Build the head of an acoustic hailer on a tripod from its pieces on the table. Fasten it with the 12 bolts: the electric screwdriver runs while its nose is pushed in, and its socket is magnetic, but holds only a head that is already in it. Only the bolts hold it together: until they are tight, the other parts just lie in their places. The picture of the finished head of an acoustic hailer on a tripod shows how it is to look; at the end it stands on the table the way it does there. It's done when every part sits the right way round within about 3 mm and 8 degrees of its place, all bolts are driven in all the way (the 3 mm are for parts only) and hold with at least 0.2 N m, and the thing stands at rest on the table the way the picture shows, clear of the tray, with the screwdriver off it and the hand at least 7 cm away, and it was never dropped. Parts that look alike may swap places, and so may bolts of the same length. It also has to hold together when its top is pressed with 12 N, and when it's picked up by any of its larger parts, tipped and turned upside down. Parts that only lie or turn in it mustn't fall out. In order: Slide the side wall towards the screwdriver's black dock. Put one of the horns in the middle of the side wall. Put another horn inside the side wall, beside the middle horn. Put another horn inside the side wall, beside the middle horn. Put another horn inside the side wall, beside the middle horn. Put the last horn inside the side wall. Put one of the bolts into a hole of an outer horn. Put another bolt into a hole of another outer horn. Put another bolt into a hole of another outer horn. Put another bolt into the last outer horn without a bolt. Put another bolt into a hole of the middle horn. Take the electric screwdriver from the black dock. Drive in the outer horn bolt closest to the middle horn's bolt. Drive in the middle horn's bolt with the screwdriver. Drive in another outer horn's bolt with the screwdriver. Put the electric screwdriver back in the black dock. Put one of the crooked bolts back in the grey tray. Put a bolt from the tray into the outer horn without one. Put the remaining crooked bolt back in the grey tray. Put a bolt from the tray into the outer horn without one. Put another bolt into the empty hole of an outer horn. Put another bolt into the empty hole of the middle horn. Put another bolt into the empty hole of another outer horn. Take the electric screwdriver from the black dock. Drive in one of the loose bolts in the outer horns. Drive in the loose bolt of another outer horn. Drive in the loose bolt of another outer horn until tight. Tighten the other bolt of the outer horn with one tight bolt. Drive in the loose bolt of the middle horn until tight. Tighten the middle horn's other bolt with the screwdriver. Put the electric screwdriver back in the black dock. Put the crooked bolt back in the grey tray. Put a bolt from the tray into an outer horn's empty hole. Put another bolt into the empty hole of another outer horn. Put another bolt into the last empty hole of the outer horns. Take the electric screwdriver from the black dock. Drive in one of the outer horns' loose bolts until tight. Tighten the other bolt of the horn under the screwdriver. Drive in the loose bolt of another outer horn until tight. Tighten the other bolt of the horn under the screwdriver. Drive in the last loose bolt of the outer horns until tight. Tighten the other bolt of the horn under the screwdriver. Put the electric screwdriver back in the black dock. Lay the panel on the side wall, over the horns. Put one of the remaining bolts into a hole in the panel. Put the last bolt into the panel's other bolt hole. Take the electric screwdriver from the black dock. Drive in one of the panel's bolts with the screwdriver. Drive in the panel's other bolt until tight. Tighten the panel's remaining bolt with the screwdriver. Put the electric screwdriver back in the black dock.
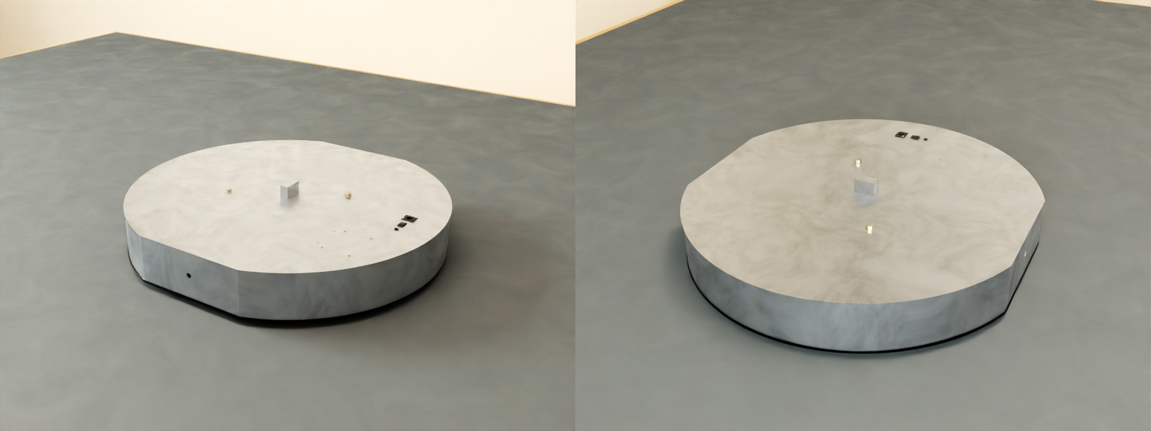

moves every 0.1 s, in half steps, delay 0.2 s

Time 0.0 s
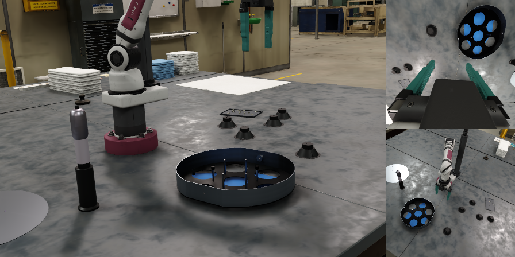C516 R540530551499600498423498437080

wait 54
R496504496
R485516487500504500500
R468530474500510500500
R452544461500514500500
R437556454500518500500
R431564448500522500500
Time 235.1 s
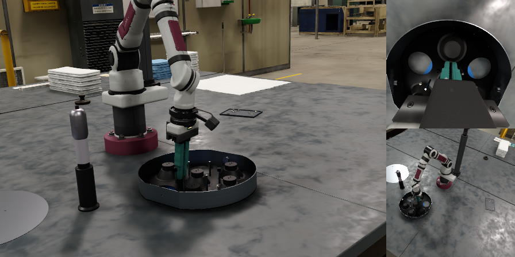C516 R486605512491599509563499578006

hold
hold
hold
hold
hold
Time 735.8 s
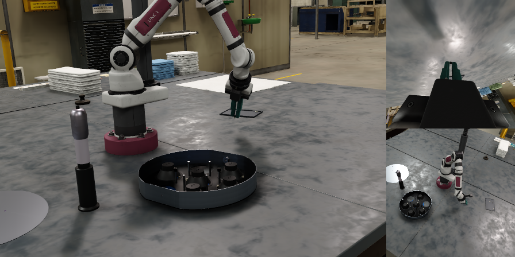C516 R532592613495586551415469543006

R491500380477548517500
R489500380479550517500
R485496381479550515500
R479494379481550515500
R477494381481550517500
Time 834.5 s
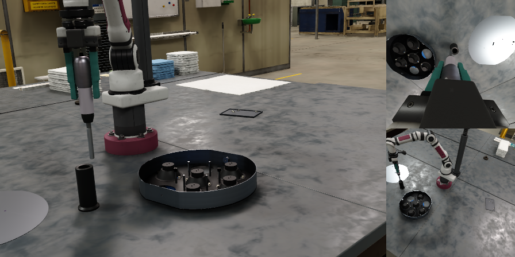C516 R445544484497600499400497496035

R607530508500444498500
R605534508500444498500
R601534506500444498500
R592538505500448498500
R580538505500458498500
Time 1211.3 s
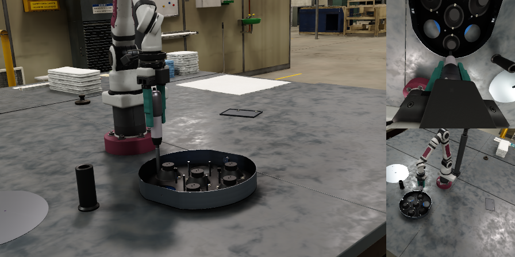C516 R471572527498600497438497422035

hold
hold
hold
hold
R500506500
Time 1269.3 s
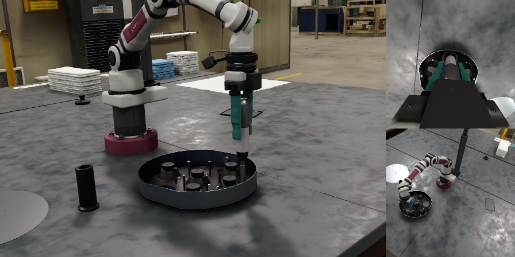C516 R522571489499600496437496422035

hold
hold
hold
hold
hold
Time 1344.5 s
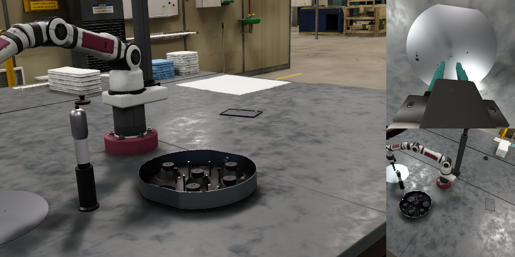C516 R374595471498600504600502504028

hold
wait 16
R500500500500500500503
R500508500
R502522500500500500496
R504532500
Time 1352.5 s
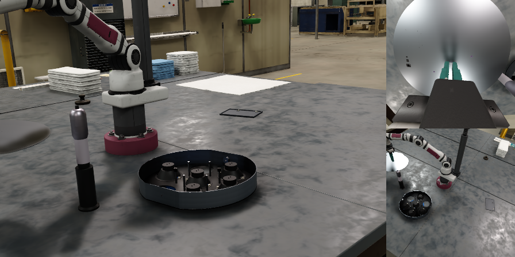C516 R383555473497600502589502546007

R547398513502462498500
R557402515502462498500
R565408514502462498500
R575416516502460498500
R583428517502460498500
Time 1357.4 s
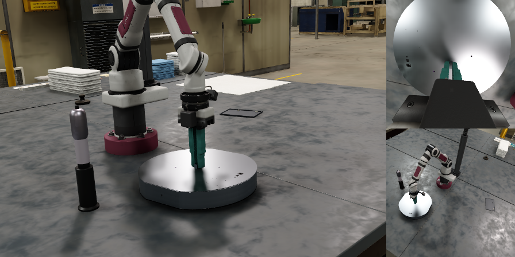C516 R498595506498600500422499562007

hold
hold
hold
R500500498
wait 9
R500498502
hold
hold
hold
hold
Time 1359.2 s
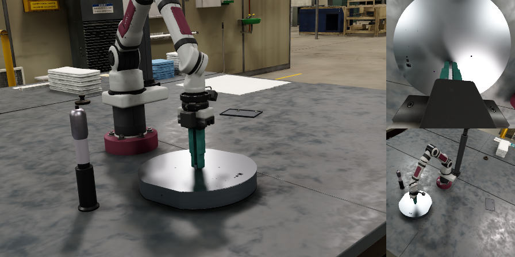C516 R498595506498600500422499562007

R500500500
R500502500
R500504500
hold
R500504500
hold
R500502500
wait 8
R500504500500500500515
hold
hold
hold
hold
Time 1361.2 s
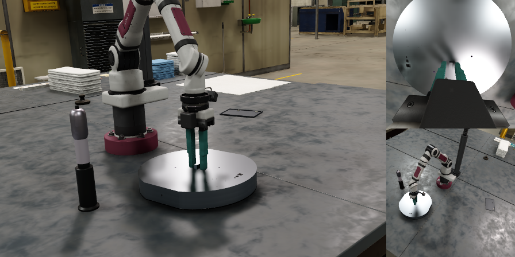C516 R498595506498600500422499562022

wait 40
R500500500
R500486500500498500500
R502466502500496500500
R514454525500490500500
R529458556500482498500
R543470582500476498500
R550484595500474498500
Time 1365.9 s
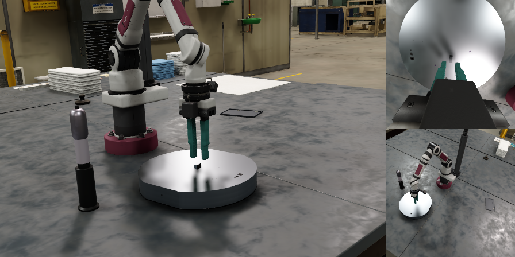C516 R501588511499600499418499557022

R552494599502472498500
R550502601502470498500
R548506601502470498500
R546508605502468498500
R544508608504468498500
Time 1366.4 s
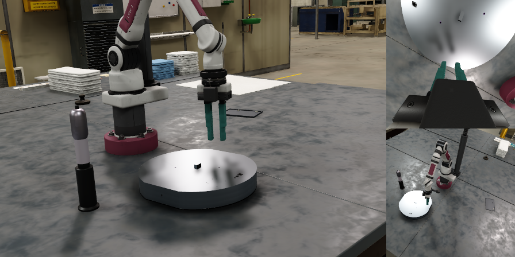C516 R514586536500600497406501534022

R542508608504466496503
R538506608504466496500
R537506610504466496494
R533506610504466498500
R528508609504464498492
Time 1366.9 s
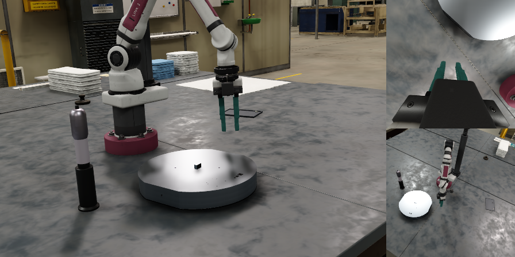C516 R524588563503600498400503506025

R526506609504464496500
R526504609504464496500
R523504613504464498500
R521504615504462498496
R519504615504464498500
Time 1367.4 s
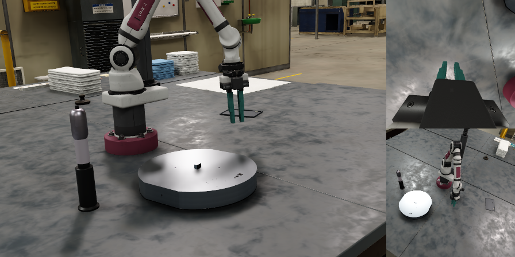C516 R531589591505600499403504475017

R519506617506464498500
R517508617506464498500
R515506615506464496497
R515506615506464498507
R515506615506464498500
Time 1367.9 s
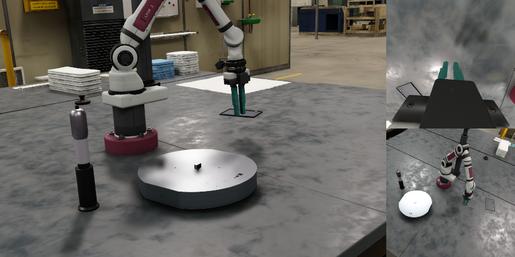C516 R535590620506600502416506446010

R513506615504464498500
R509506614504464498500
R509506614506466498500
R511506616506466498500
R511506614506468498500
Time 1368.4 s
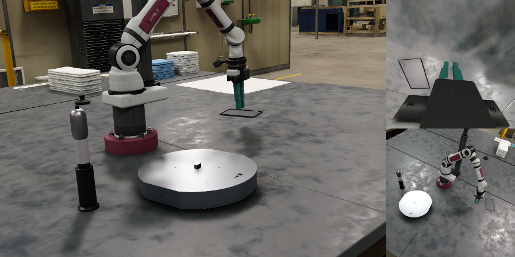C516 R538592649506600506437508423010

R511506614506468500500
R509510612506470500500
R505514612504470498500
R505518610504472498500
R504520606506474498500
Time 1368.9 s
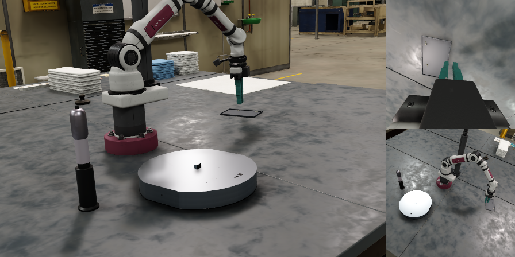C516 R540594677505599509460510409010

R505530586506478498500
R504538564504482498500
R502540538504488500500
R499534518
R498520504
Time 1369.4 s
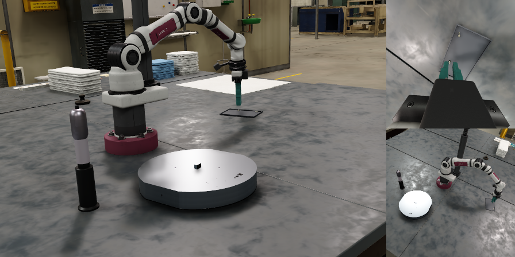C516 R540601696504599511477512403010

R500510500502498498500
hold
hold
hold
hold
hold
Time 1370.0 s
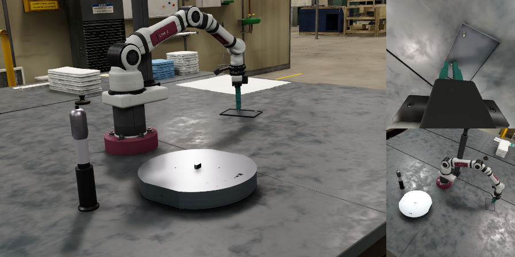C516 R540604696504599513478513403010

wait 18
R500502500
R500510498500504500500
R500514498
R500510498500504502500
R500504500
R500500500500500500500
hold
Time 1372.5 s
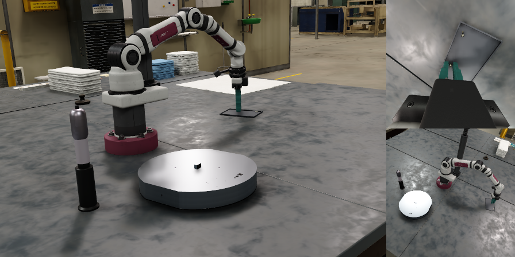C516 R540606696504599513476513404010

hold
hold
hold
hold
R500502500
hold
R500500500
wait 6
R500500500500500500496
hold
R500500500500500500497
hold
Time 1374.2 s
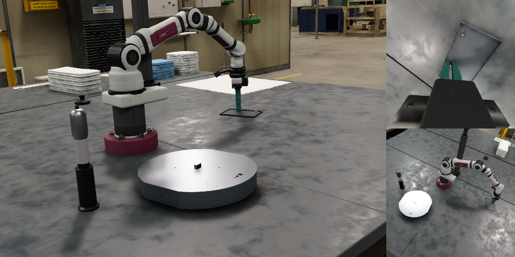C516 R540606696504599513476513404006

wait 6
R500498500500502500500
R500490500500512500500
R500480500500524500500
R500482500500544500500
R500488500500560500500
R500494500500568500500
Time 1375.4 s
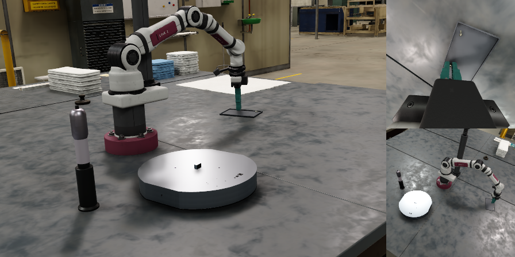C516 R540604696505599512465513407006

R498498500500570500500
R498502500500568500500
R498506500500564500500
R500508500500552500500
R500510500500538500500
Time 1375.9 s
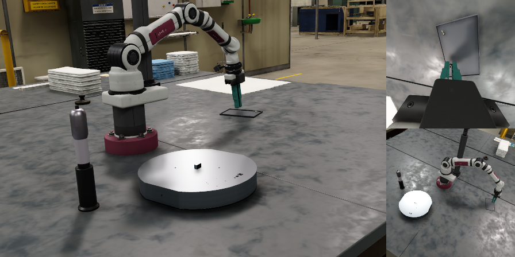C516 R541603696511599507419513443006

R500512500500522500500
R500514498
hold
R500504500
hold
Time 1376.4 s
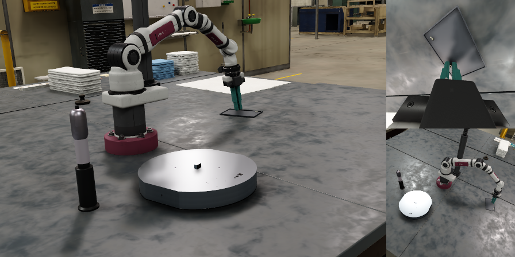C516 R541606696513599504408513464006

hold
hold
R500500500500500500504
hold
hold
hold
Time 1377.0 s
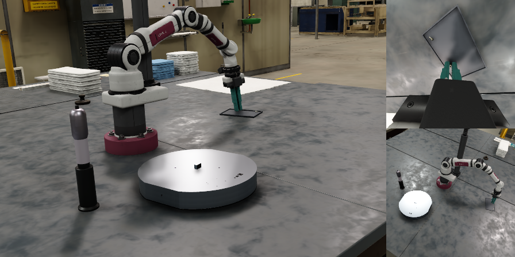C516 R541606696513599504408514464010

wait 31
R500498500500498502500
R498488500504494508500
R496480500513490515500
R496480500526486527500
R498484498536482536500
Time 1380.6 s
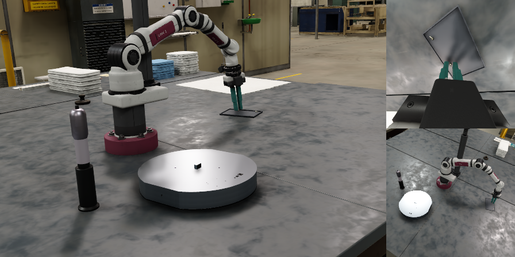C516 R541604696507599508408510461010

R498490500544484539500
R500494502550490539500
R502498500554496537500
R502498500556500535500
R502498502558504533500
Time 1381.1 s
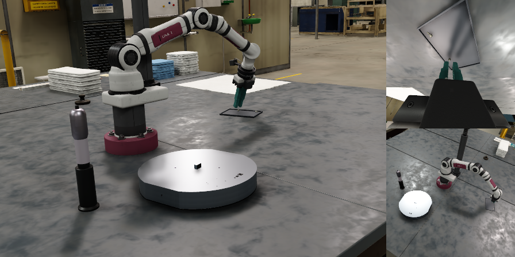C516 R541601696475586544412498453010

R502500502556508531500
R504502500552508529500
R504504500546508525500
R502506500535506518500
R500506500523504511500
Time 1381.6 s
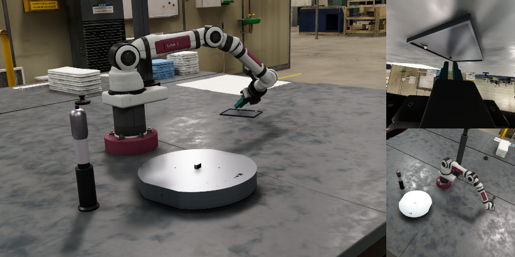C516 R541601696460549577410496456010

R500504500512502505500
R500502500
hold
hold
hold
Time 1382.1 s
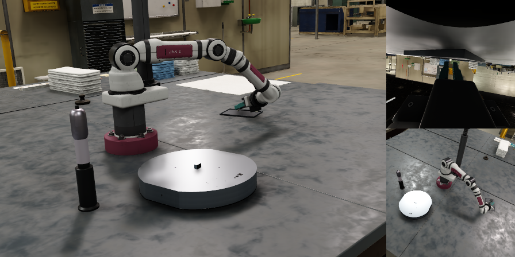C516 R542602695459539583410497457010

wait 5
R500502502
R500506504
R500506504
R500504502
hold
hold
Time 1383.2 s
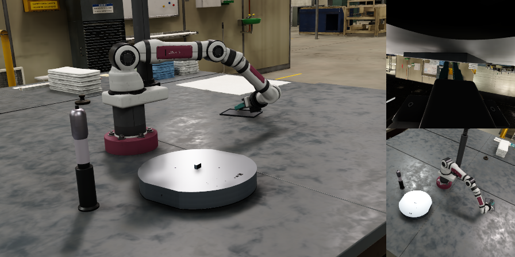C516 R542603696459539583410497457010

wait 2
R500502500
hold
R500502500
R500502500
hold
R500502500
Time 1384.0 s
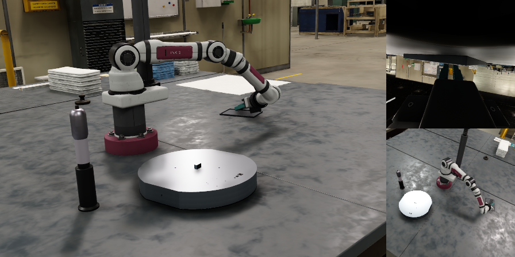C516 R542604696459539583410497457010

hold
R500502500
R500502500
R500502500
R500502500
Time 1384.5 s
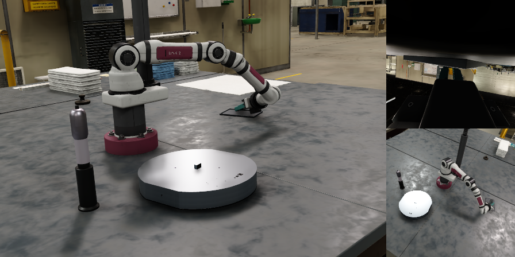C516 R542604696459539583410497457010

R500502500
R500502500
hold
R500504500
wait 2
R500504500498500500500
